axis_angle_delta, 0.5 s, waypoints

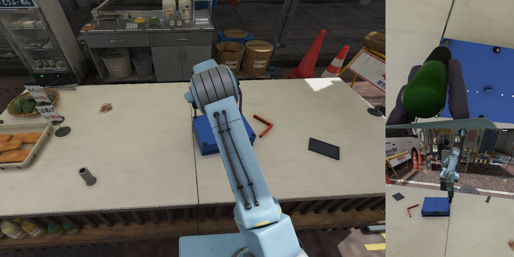R 770 113 252, 50 11 -86, 48 -86 17, 31. Base. Camera 20 181 806, 69 -4 -72, -6 -100 0

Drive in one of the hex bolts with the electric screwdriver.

position: 0.1 -0.2 0.0; rotation: -0.81 -0.55 -0.22 1.1; gripper: 0.0
base: 0.0 0.0 0.0
